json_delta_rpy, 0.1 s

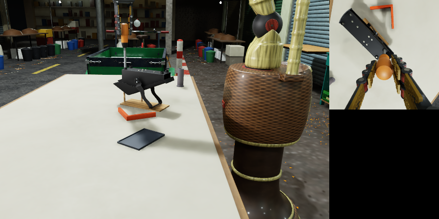R 681 11 353, 1 0 -100, 91 41 0, 36. Base. Camera 457 1288 400, 3 -95 -31, -100 -3 1

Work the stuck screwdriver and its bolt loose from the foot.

{"arm": {"grip": 0.15}}
